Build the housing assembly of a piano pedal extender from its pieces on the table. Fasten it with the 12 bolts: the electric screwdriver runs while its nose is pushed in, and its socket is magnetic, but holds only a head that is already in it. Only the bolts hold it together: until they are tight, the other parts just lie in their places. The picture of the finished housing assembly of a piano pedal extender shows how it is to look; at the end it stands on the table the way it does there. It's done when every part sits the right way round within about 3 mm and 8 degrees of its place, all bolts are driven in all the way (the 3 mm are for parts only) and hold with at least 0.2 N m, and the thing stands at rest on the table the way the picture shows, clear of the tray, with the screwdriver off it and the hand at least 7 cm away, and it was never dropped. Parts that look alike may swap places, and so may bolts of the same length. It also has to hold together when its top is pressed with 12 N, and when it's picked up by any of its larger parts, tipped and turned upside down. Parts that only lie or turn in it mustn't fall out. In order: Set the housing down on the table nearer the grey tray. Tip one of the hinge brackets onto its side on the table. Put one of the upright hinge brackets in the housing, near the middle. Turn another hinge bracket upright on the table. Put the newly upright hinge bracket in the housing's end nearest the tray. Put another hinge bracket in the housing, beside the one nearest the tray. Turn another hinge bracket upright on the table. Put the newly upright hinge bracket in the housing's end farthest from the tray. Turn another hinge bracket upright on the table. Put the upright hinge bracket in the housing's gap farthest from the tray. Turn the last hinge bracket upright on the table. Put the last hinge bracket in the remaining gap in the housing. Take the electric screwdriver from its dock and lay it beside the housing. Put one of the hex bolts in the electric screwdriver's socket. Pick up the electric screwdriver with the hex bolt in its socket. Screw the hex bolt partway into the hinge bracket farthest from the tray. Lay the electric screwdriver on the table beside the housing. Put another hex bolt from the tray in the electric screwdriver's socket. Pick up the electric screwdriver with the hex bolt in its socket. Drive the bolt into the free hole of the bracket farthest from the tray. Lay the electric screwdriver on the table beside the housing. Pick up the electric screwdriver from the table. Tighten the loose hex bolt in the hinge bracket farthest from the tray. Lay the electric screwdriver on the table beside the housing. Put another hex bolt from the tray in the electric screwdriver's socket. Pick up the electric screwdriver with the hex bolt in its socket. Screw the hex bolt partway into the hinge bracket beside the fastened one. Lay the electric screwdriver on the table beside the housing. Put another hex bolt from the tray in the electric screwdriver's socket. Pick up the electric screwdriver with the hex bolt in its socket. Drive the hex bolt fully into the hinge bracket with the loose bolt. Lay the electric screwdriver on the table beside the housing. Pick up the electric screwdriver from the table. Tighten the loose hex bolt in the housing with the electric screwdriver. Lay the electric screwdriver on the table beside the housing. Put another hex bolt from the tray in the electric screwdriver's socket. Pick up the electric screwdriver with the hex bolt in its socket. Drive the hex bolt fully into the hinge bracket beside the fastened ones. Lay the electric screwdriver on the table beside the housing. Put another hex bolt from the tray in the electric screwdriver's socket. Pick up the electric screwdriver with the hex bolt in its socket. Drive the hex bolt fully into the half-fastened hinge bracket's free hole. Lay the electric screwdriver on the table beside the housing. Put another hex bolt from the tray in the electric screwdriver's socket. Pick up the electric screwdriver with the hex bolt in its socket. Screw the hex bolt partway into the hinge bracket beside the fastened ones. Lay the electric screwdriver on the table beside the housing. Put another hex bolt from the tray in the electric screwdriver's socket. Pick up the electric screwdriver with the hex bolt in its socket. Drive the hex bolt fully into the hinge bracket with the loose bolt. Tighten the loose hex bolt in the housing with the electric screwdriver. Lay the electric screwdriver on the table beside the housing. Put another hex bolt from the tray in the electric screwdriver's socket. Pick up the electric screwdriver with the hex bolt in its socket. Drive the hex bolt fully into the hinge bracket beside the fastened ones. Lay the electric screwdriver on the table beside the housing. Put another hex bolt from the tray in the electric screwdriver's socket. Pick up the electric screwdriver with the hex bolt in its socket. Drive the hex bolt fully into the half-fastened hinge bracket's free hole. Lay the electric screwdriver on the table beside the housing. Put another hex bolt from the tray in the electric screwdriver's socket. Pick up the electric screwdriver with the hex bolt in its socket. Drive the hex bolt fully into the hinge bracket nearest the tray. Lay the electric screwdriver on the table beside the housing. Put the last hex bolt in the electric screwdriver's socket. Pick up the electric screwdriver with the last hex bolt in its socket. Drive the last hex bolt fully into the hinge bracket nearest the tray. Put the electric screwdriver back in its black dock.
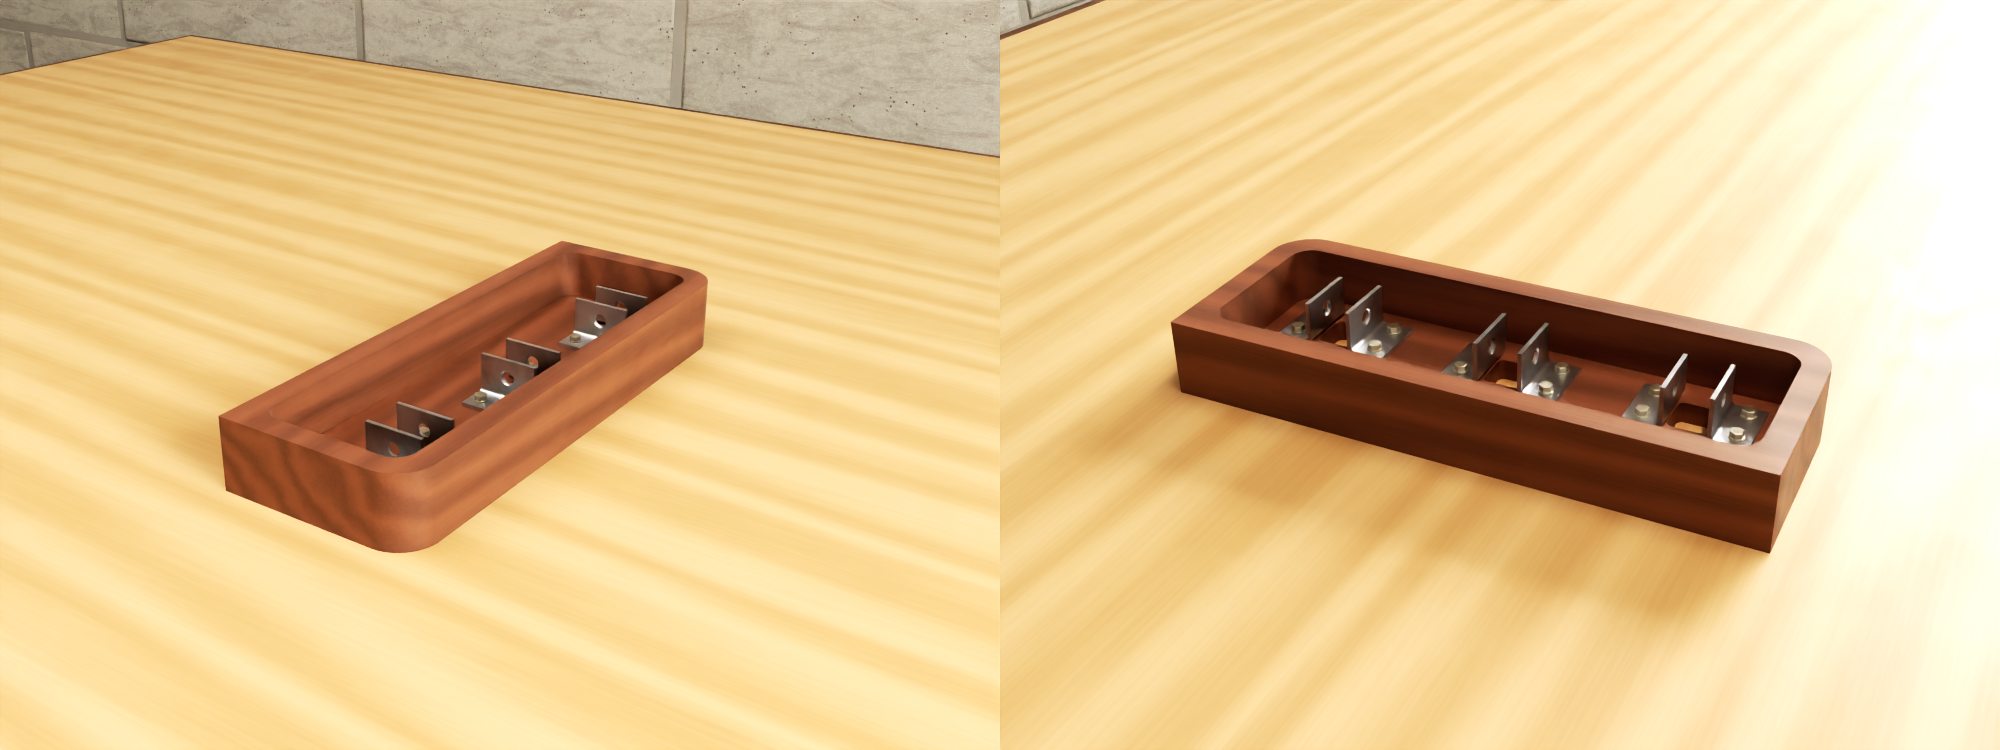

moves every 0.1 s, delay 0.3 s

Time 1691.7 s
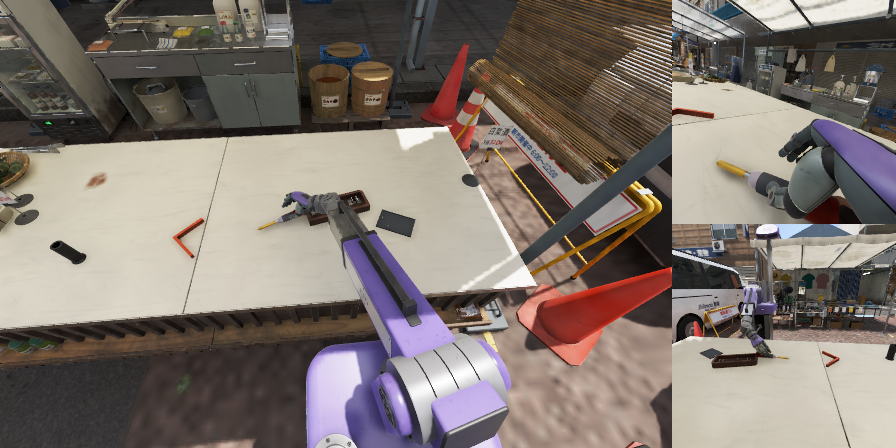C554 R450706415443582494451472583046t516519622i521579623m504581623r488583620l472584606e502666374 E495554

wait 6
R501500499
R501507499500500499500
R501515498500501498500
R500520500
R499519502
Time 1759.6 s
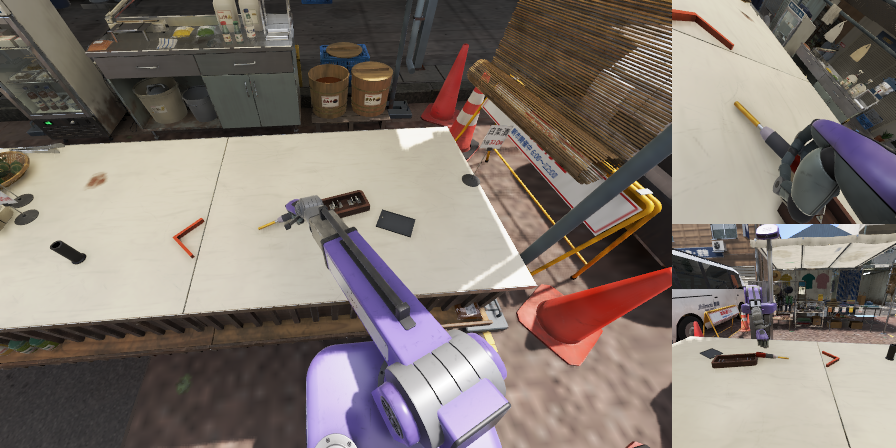C554 R456709405501600507442495581000t518542603i520553602m507532574r492529567l483531560e489652360 E495554

R443511498502514500500
R446514497502512501500
R452517496501510501500
R460520495501508500500
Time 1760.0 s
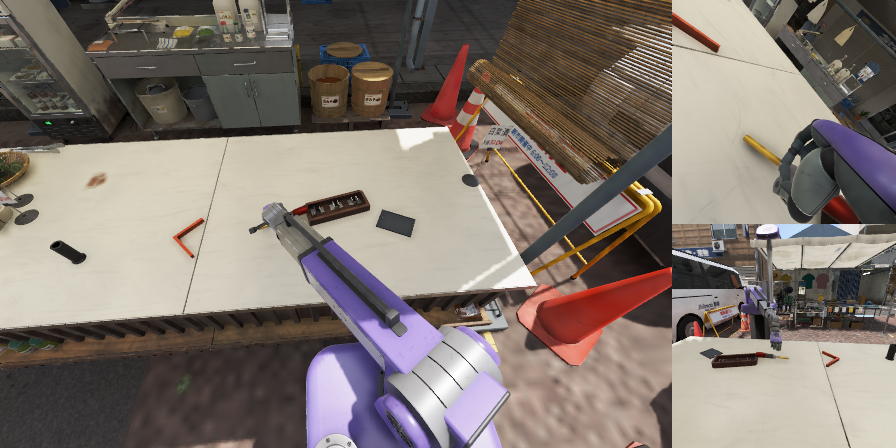C554 R434713404504600508459494591000t518542603i520553602m507532574r492529567l483531560e465656357 E495554

R472520495501506500500
R484519496501504500500
R494513498
Rt500503498
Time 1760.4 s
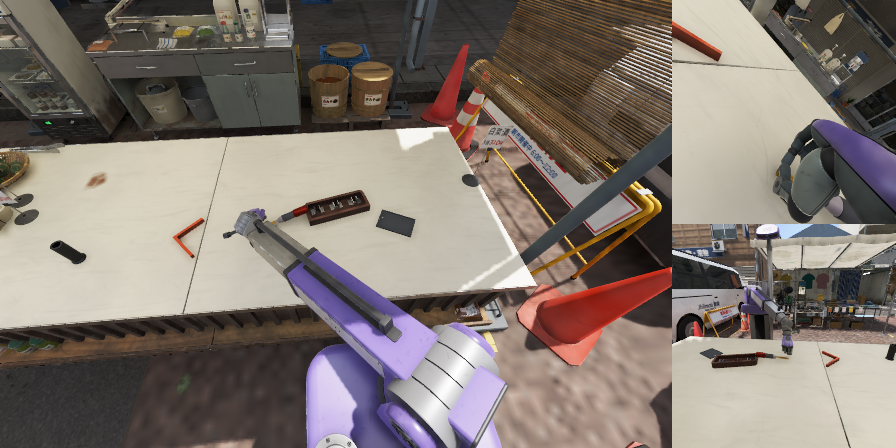C554 R416720402505599509472493596000t518542603i520553602m507532574r492529567l483531560e444662355 E495554

hold
hold
hold
hold
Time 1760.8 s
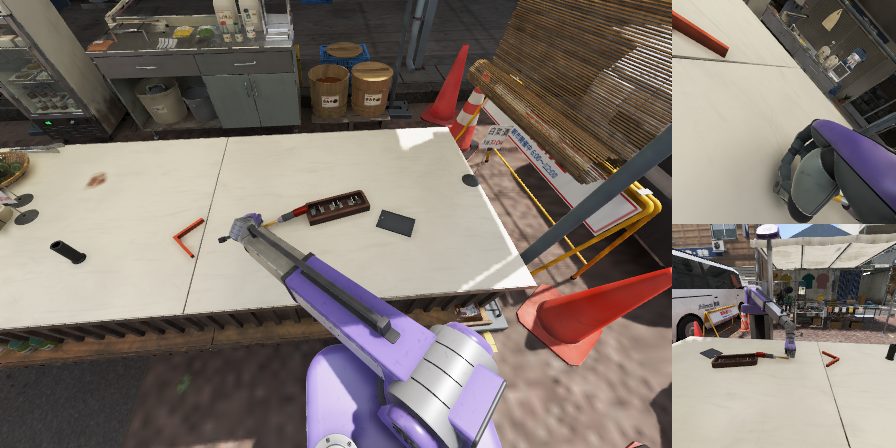C554 R413724402506599510474492596000t518542603i520553602m507532574r492529567l483531560e439668354 E495554

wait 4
R503495499
R505488498
R510484499
R515486502
R521491504
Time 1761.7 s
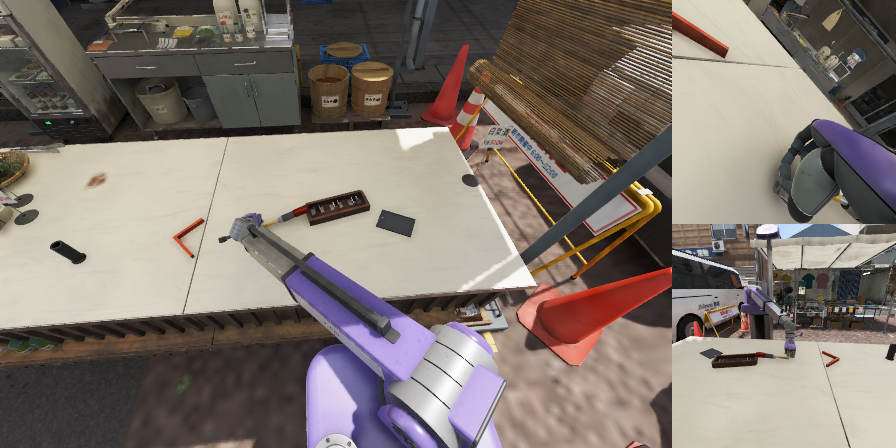C554 R414723402506599510474492596000t518542603i520553602m507532574r492529567l483531560e439667354 E495554

R524495504
R519497503
R510498501i500499500
R503499501
